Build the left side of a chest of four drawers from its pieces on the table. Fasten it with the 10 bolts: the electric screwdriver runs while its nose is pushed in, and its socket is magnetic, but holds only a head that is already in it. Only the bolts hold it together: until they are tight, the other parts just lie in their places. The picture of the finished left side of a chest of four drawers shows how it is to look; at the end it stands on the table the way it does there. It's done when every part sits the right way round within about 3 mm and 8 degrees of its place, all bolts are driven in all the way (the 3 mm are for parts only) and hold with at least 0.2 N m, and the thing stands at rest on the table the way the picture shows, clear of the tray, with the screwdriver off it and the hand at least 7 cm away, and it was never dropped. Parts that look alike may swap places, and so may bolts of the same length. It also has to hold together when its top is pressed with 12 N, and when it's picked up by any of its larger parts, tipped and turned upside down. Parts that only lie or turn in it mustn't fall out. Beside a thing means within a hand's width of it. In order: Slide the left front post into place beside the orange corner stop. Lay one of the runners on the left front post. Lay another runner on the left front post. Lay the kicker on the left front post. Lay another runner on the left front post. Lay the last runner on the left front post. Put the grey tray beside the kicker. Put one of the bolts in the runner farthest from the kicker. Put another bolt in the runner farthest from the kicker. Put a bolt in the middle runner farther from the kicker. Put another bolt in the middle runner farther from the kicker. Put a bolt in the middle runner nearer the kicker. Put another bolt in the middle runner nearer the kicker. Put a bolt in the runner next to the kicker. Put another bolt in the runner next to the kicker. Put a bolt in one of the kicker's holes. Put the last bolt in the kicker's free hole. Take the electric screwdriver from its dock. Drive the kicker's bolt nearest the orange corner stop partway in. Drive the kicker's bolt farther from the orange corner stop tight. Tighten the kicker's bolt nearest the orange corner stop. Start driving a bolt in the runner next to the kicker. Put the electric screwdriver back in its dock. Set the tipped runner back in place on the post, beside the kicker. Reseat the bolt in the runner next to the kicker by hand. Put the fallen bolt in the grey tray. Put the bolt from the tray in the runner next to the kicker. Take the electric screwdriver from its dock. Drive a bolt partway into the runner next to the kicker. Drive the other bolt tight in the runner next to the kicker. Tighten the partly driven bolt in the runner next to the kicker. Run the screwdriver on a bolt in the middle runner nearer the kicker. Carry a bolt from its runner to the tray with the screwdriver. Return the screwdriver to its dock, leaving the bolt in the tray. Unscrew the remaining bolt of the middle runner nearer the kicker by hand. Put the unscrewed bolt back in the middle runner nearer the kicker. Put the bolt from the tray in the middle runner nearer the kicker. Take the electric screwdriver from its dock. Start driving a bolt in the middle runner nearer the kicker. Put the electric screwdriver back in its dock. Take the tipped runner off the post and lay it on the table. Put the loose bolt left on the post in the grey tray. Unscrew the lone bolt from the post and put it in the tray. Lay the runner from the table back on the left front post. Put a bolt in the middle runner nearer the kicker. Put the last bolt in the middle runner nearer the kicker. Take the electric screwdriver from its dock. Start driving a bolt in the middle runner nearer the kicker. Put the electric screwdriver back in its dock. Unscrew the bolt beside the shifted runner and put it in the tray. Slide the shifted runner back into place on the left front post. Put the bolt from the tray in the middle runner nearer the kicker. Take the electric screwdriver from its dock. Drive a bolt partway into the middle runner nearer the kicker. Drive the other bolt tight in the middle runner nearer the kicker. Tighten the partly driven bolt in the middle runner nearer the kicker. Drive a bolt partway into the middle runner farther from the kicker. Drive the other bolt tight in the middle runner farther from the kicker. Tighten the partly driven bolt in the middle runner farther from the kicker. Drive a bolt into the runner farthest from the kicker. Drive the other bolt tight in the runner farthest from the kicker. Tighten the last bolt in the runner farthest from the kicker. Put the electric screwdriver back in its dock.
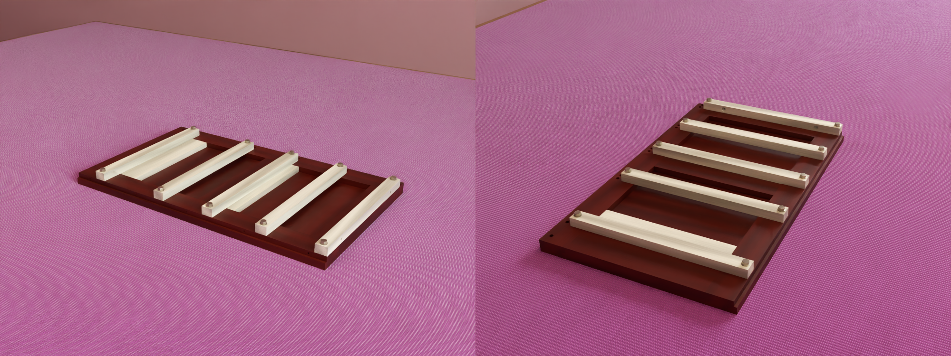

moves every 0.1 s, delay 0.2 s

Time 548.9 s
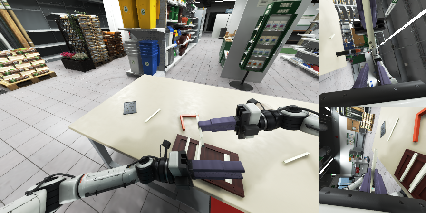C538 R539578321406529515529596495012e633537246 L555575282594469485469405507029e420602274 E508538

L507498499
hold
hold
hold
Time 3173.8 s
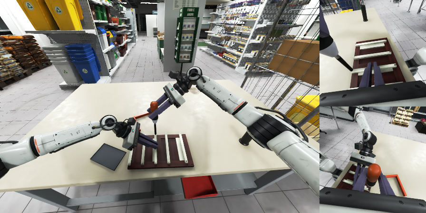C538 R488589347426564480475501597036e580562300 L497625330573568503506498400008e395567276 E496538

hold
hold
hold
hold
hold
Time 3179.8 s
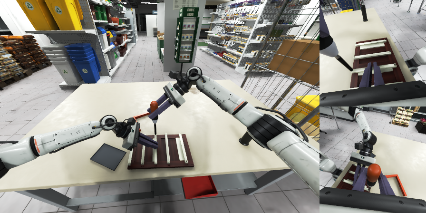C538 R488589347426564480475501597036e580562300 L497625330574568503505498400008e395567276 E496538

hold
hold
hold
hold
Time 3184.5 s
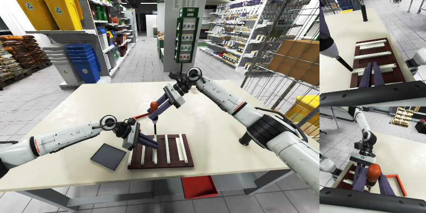C538 R488590347426564480475501597036e580563301 L497625330574568503506498400008e395567276 E496538

hold
hold
hold
hold
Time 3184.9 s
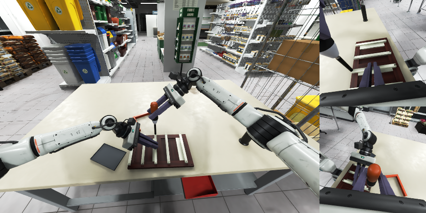C538 R488590347426564480475501597036e580563300 L497625330574568503506498400008e395567276 E496538

hold
hold
R500505501
hold
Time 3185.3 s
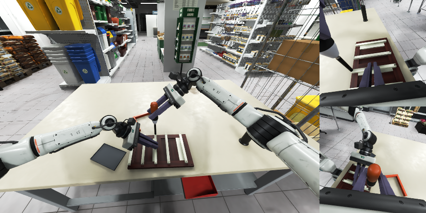C538 R488590347426564480475501597036e580563300 L497625330574568503506498400008e395567276 E496538

hold
hold
hold
R501505500
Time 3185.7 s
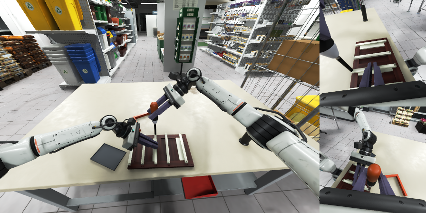C538 R488590347426564480475501597036e580563301 L497625330573568503506498400008e395567276 E496538

hold
hold
hold
hold
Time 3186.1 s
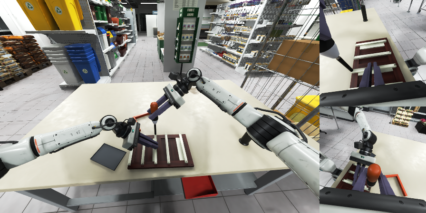C538 R488590347426564480475501597036e580563300 L497625330574568503506498400008e395567276 E496538

hold
hold
hold
hold
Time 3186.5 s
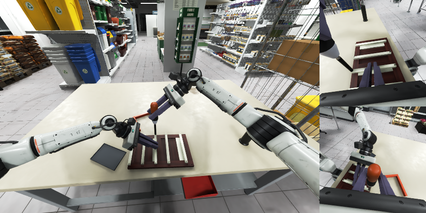C538 R488590347426564480475501597036e580563300 L497625330574568503506498400008e395567276 E496538

hold
hold
hold
hold
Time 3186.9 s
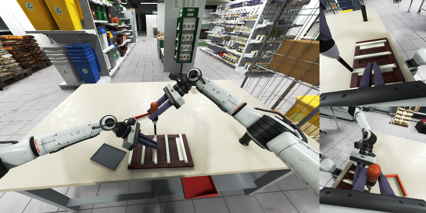C538 R488590347426564480475501597036e580563300 L497625330574568503506498400008e395567276 E496538

hold
hold
hold
hold
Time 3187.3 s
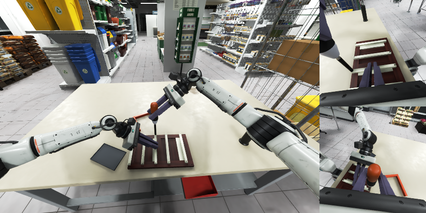C538 R488591347426564480475501597036e580563300 L497625330574568503506498400008e395567276 E496538

hold
hold
hold
hold
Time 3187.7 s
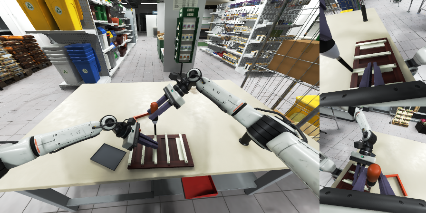C538 R488591347426564480475501597036e580563300 L497625330574568503506498400008e395567276 E496538

hold
R500502500
hold
R500502501
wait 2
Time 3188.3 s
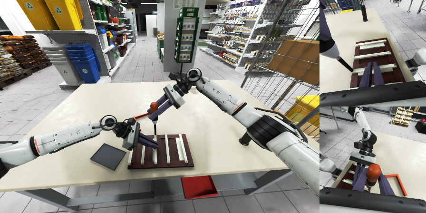C538 R488590347426564480475501597036e580563300 L497625330574568503506498400008e395567276 E496538

hold
hold
hold
hold
hold
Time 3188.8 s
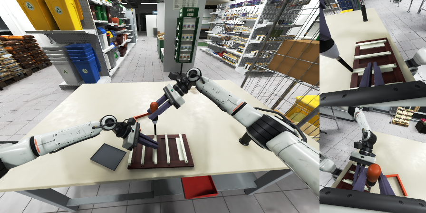C538 R488590347426564480475501597036e580563301 L497625330574568503506498400008e395567276 E496538

hold
hold
hold
hold
hold
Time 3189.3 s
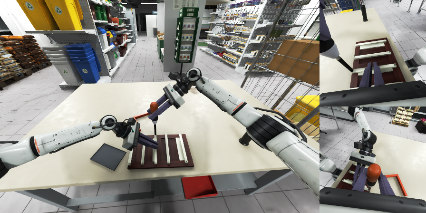C538 R488590347426564480475501597036e580563301 L497625330574568503506498400008e395567276 E496538

hold
hold
hold
hold
hold
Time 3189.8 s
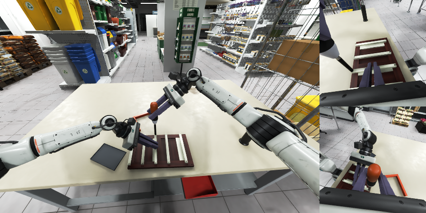C538 R488590347426564480475501597036e580563301 L497625330574568503506498400008e395567276 E496538

hold
hold
hold
hold
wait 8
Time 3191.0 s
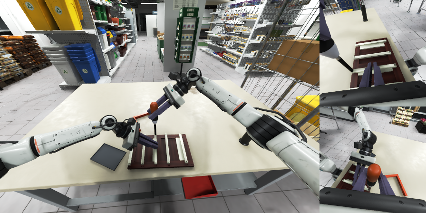C538 R488590347426564480475501597036e580563301 L497625330574568503506498400008e395567276 E496538

hold
hold
hold
hold
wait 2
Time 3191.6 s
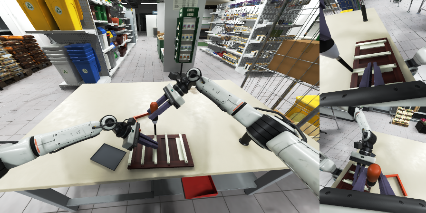C538 R488590347426564480475501597036e580563301 L497625330574568503506498400008e395567276 E496538

hold
hold
hold
hold
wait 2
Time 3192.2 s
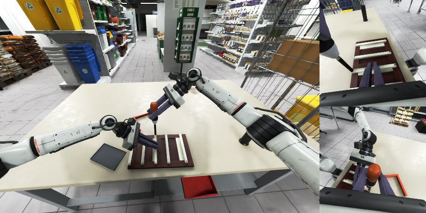C538 R488590347426564480475501597036e580563301 L497625330574568503506498400008e395567276 E496538

hold
hold
hold
hold
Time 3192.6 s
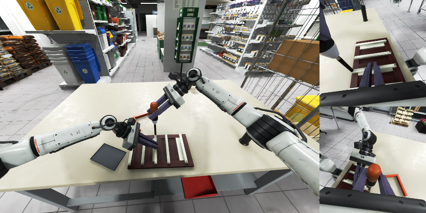C538 R488590347426564480475501597036e580563301 L497625330574568503506498400008e395567276 E496538

hold
hold
hold
hold
hold
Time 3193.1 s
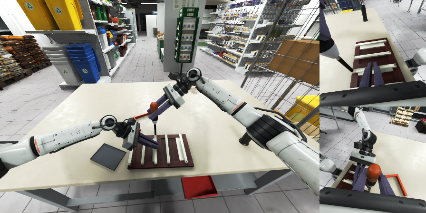C538 R488590347426564480475501597036e580563301 L497625330574568503506498400008e395567276 E496538

hold
hold
hold
hold
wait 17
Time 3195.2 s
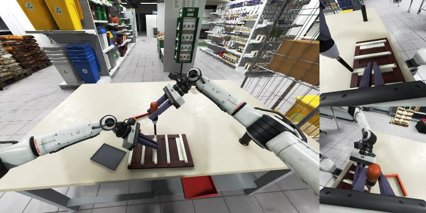C538 R488590347426564480475501597036e580563301 L497625330574568503506498400008e395567276 E496538

hold
hold
hold
hold
hold
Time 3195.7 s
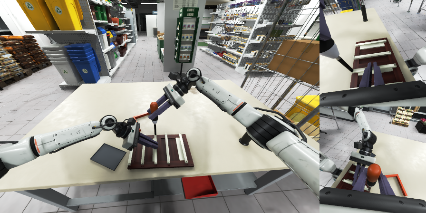C538 R488590347426564480475501597036e580563301 L497625330574568503506498400008e395567276 E496538

hold
hold
hold
hold
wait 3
